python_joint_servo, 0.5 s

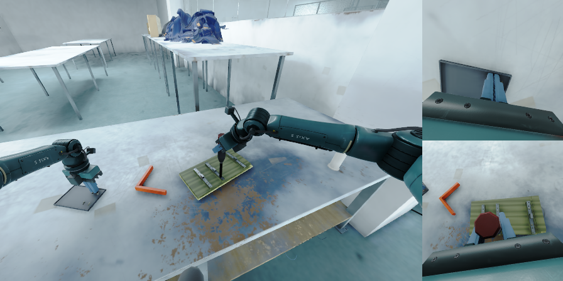R joints 85 39 -89 95 -108 50 22, 589 -89 939, 50 40 -77, 63 -78 0, 30. L joints 80 40 -107 44 -78 69 -13, 578 419 776, 0 0 -100, -26 -96 0, 2. Torso joints 361. Base. Camera 116 -9 1306, 82 -8 -57, -10 -99 0
right.servo_j([1.478, 0.683, -1.560, 1.656, -1.890, 0.877, 0.385])
right.gripper.move(0.030)
left.servo_j([1.402, 0.697, -1.864, 0.765, -1.368, 1.202, -0.219])
left.gripper.move(0.002)
torso.move(0.361)
base.move(0.000, 0.000, 0.000)

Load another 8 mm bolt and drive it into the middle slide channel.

right.servo_j([1.536, 0.396, -1.557, 1.205, -1.622, 1.141, 0.140])
right.gripper.move(0.001)
left.servo_j([1.468, 0.758, -1.775, 0.887, -1.225, 1.322, 0.030])
left.gripper.move(0.000)
